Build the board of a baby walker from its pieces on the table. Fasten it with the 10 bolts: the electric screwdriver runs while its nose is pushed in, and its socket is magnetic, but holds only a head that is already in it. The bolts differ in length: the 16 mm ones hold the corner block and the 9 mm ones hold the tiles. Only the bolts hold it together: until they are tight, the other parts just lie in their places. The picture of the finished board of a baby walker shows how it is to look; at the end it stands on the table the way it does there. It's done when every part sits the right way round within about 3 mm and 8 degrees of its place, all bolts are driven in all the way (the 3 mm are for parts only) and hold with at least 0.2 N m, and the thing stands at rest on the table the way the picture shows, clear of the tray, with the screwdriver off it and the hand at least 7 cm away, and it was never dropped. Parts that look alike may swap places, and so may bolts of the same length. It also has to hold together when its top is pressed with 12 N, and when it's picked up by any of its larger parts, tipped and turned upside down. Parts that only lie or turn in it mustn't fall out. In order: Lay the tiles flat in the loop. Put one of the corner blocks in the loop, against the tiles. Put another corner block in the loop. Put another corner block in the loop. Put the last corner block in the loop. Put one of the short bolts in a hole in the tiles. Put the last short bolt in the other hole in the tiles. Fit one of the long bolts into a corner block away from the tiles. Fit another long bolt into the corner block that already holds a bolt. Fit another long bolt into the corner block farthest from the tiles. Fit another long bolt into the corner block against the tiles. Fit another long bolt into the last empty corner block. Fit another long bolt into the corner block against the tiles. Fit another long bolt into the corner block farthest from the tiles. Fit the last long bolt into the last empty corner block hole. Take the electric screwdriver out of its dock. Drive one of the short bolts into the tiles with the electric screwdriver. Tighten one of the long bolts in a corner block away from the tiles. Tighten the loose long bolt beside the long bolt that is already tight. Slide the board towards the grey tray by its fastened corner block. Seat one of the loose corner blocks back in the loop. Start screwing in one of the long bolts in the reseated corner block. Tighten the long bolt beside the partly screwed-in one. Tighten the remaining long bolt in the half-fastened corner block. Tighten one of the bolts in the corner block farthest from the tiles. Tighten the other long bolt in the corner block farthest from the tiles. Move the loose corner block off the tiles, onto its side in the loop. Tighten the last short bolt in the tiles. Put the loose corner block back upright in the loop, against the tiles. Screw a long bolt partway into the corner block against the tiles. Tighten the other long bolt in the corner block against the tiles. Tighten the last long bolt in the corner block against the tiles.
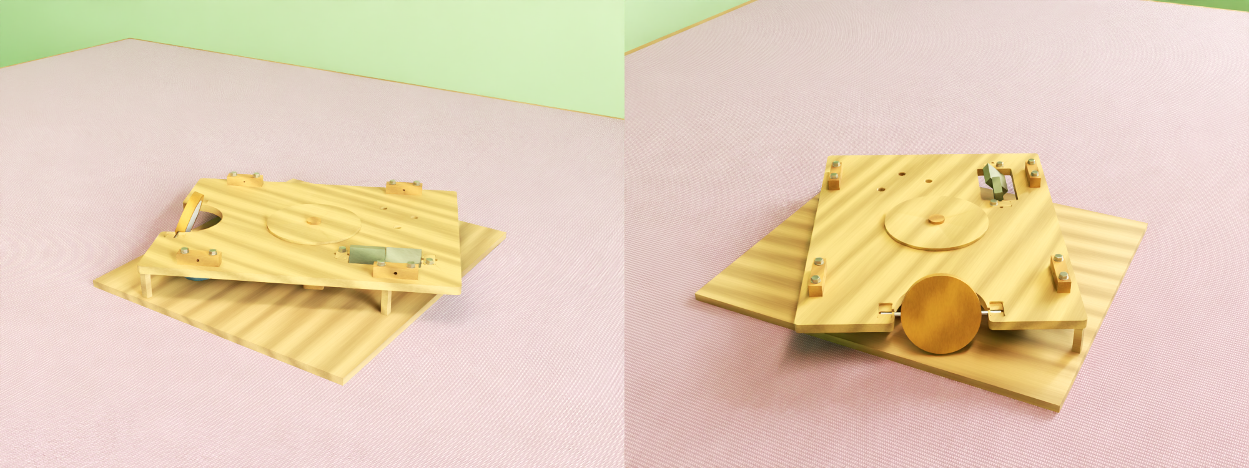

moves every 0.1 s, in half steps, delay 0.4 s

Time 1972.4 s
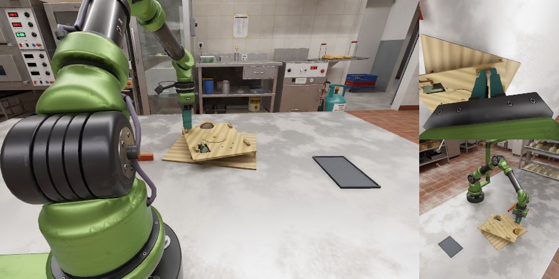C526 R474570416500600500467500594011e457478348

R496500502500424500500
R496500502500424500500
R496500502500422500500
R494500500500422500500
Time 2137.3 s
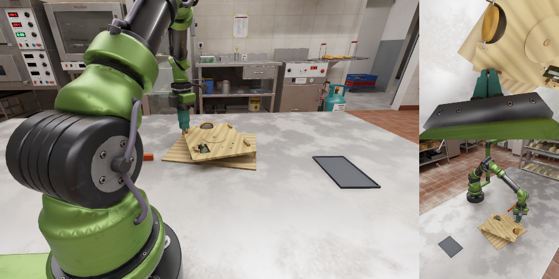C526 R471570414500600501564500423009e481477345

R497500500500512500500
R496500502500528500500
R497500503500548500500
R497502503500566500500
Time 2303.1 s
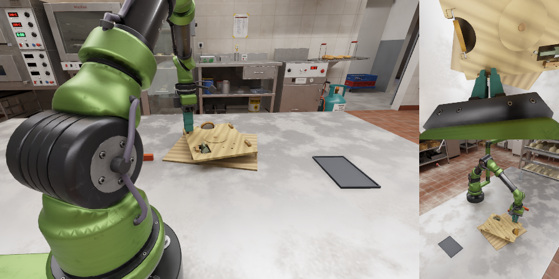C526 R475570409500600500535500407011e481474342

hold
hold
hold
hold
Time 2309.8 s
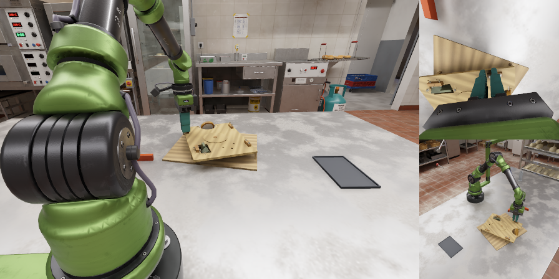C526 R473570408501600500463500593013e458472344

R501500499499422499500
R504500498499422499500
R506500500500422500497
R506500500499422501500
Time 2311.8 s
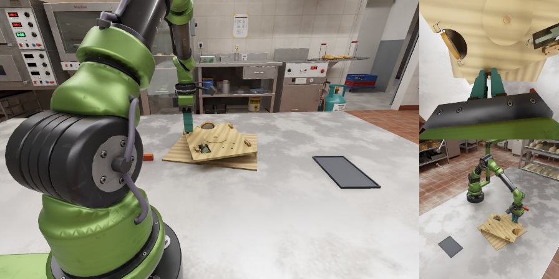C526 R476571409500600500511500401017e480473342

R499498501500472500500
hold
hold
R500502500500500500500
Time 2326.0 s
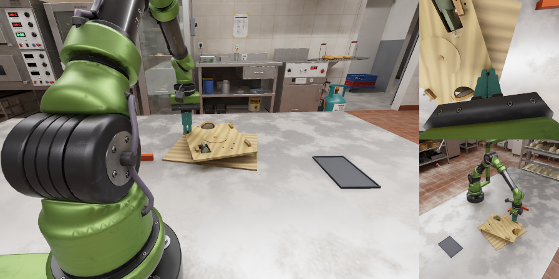C526 R474571408500600500400500494005e469471342

R497500503500578500500
R497500503500578500500
R499500504500578500500
R500500503500576500500
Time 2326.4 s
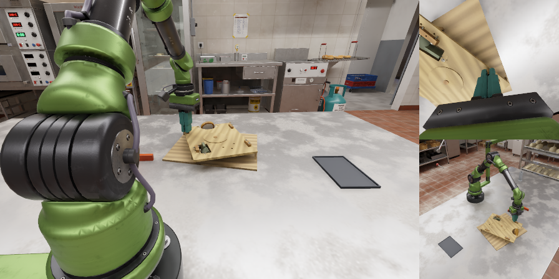C526 R474571408500600500413500549005e464471342

R502498504500576500500
R502498504500576500500
R502498504501566499500
R500498503501550499506
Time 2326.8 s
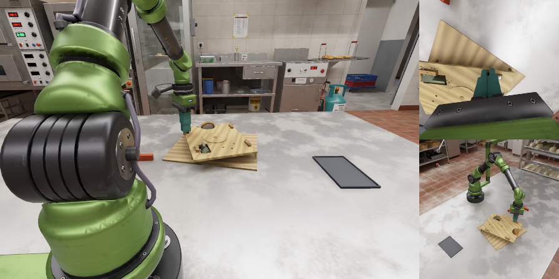C526 R473571408500600500453500588005e460472343

R500498503500528500500
hold
hold
hold
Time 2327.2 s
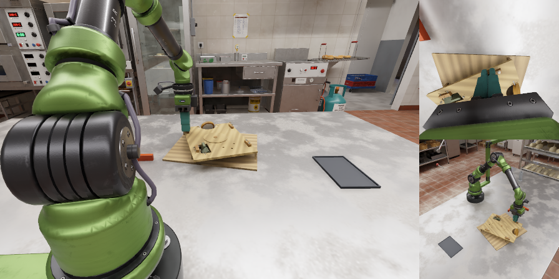C526 R473571409500600500505500600005e456474344

hold
hold
R500500500500486500500
R501500499500470500500
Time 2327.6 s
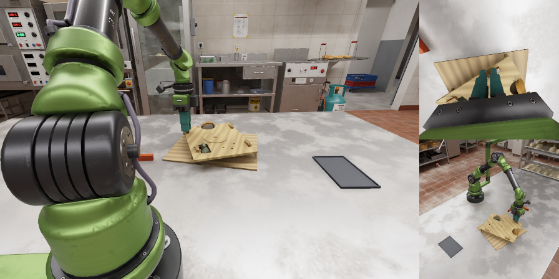C526 R473570410500600500518500598011e455474345

R500500497500450500500
R498500496500434500500
R500502494500426500500
R501502496500422500500
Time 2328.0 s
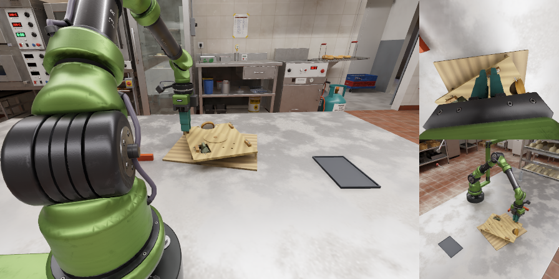C526 R473570410500600500514500599011e455474345

R501500496500422500500
R503500497500422500500
R504500496500424500500
R506500497499424499500
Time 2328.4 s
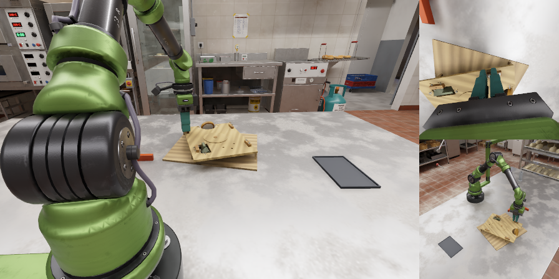C526 R473570409500600500470500595011e458473344

R504500498499422499500
R503502500500422500500
R504502498500422500500
R504500498500422500500
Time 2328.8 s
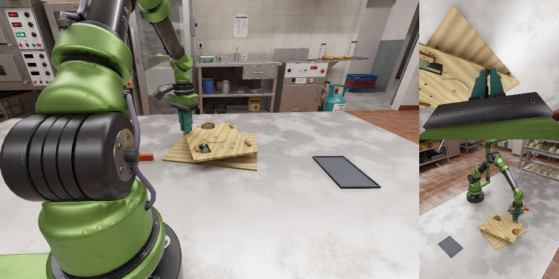C526 R473571408500600500427500569011e463471343

R503498500500422500500
R501498501500424500500
R501500501500424500500
R503500503500422500500
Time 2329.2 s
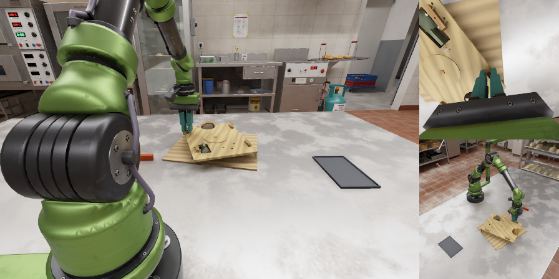C526 R474571408500600500401500511011e467471342

R503500503500422500500
R503500503499422499500
R503500503499422499500
R503502503500424500500
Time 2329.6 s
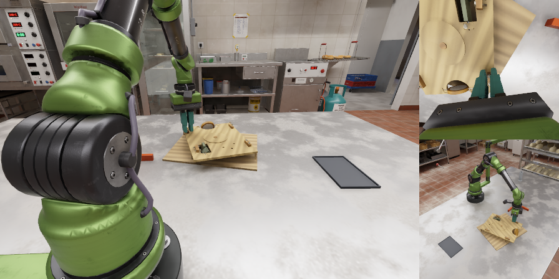C526 R475571408500600500410500456011e472471342

R503502503500424500500
R501500501500422500500
R500498503500422500500
R499500504500422500500
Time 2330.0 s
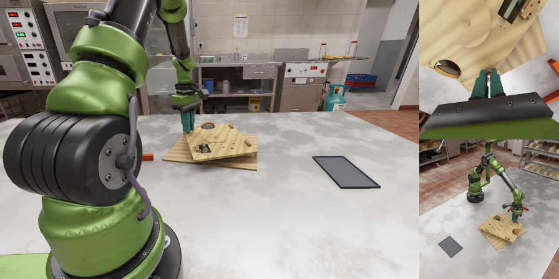C526 R475570408500600500449500414011e476472342

R500500506500422500500
R500500503500424500500
R499500501500436500500
R499500501500452500500
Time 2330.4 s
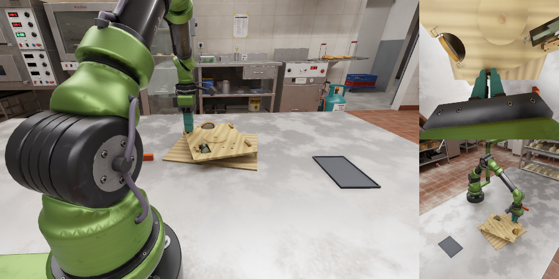C526 R476571409500600500504500400011e480473342

R497500503500472500500
hold
hold
hold
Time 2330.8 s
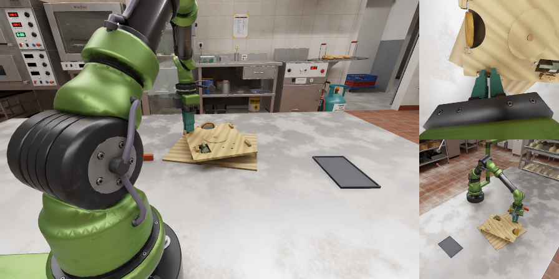C526 R476571409500600500554500416011e483475342

R500500500500500500500
hold
hold
hold
hold
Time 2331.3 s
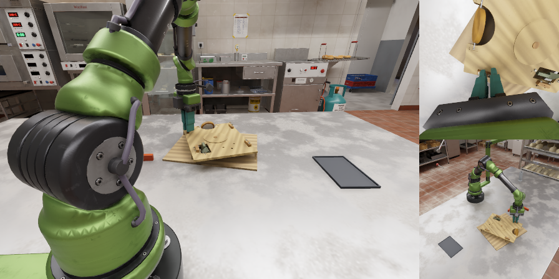C526 R475571410500600500564500424011e483475342

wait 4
R500500500500500500497
R500500500500500500508
hold
hold
R500500500500500500508
R500500500500500500508
hold
R500500500500500500497
hold
hold
R501500499500506500500
R501500499500520500500e503500500
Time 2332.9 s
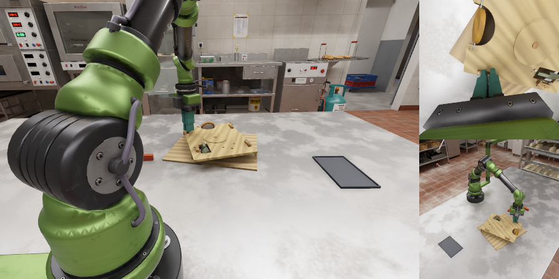C526 R475571410500600500564500423005e483475342

R501500499500540500508
R503500497500560500500
R503500497500572500500
R503500497500576500500
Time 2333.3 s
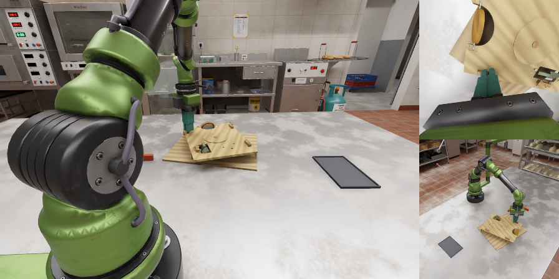C526 R475571410500600500562500421005e483475342

R503500494499576499500
R501500496499578499500
R501502496500578500500
R500502494500578500500
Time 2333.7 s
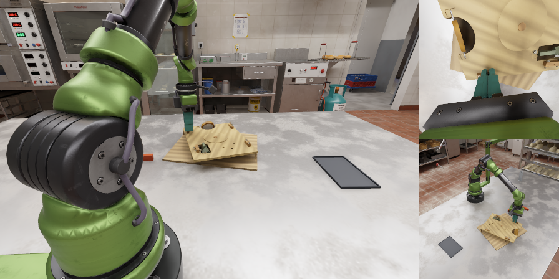C526 R476571409500600500521500402005e482474342

R500502494500578500500
R498500496499578499500
R497500497499576499500
R497500497500576500500
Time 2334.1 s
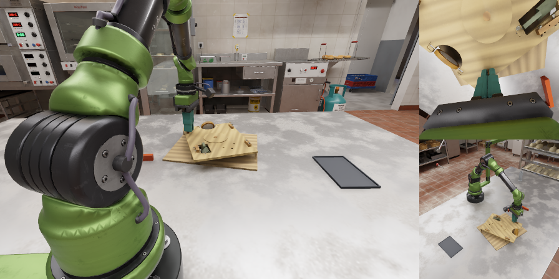C526 R476571409500600500465500406005e478473342

R497500497500578500500
R496500499500578500500
R496500499500578500500
R496500499500578500500
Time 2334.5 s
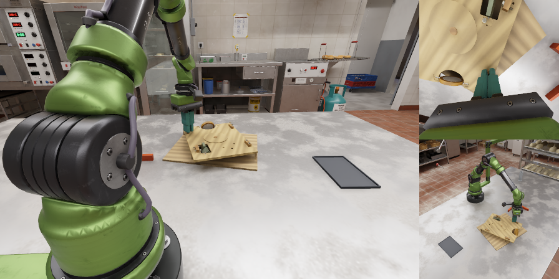C526 R475571408500600500420500440005e474472342

R497500500500578500500
R497500500500578500500
R496500502500576500500
R497500503500576500500
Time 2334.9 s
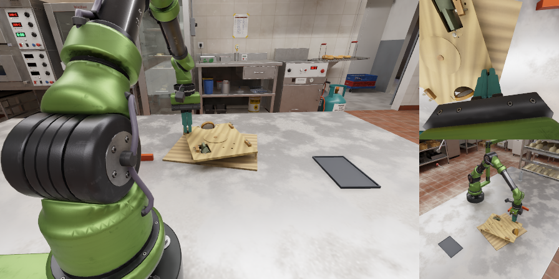C526 R474571408500600500400500494005e470471342

R497500503501578501500
R499500504501578501500
R499500504501578499500
R499498504501578499500
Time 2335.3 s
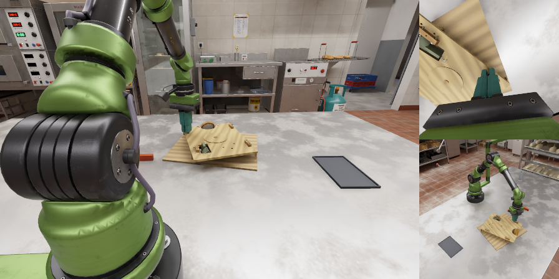C526 R474571408500600500413501548005e465471343

R499498504500576500500
R499500504500576500500
R499500504500572500500
R500500503501558499500
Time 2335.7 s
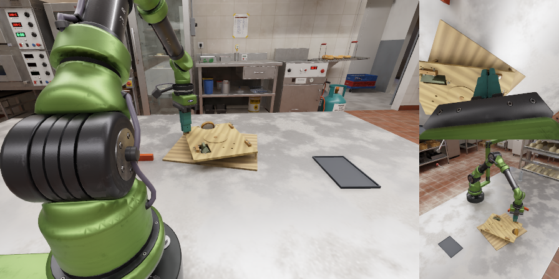C526 R473571408500600500453500588005e461472343

R500500503500538500514
R501500501500518500507
hold
R500500500
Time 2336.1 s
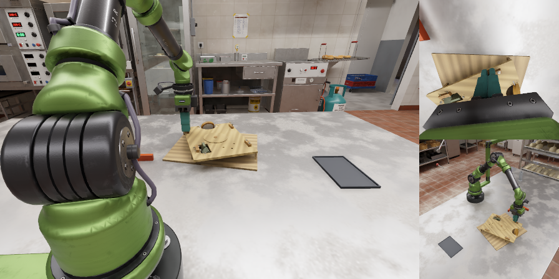C526 R473571409500600500500500600005e456473344

hold
hold
R500500500500494500500
R500500500500478500500
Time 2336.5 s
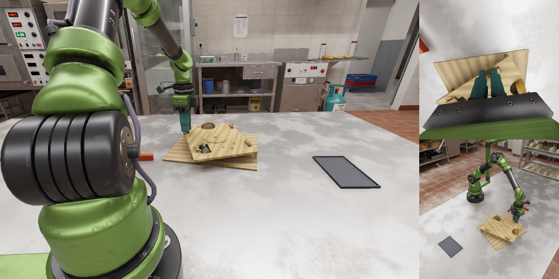C526 R473571409500600500518500598012e455474345

R499500499500460500500
R500500497500442500500
R501500496500428500500
R501500496500422500500
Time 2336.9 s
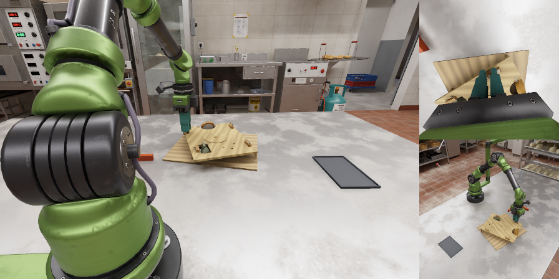C526 R473571409500600500514500599012e455474345

R501500496500422500500
R503500497500424500500
R503500497499424499500
R503500497499422499500
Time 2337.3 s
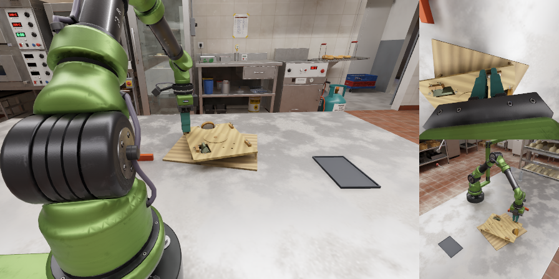C526 R473571409500600500469500595012e458473344

R504500498500422500500
R504500498500422500500
R503500497500422500500
R503500500500424500500
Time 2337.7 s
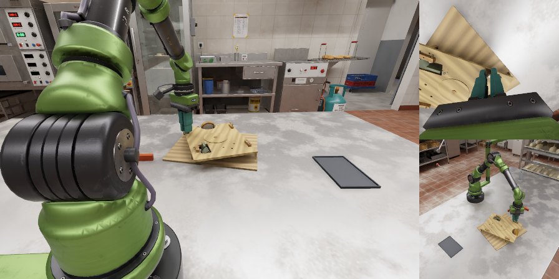C526 R473571408501600500423500564012e463472343

R504500501500424500500
R503502503499422499500
R503500500499422499500
R503500500500422500500
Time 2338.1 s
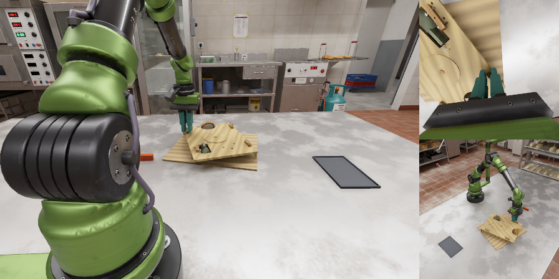C526 R474571408500600501401500511012e467471342

R504500501500424500500
R504500501500424500500
R503500503500422500500
R502500504500422500500
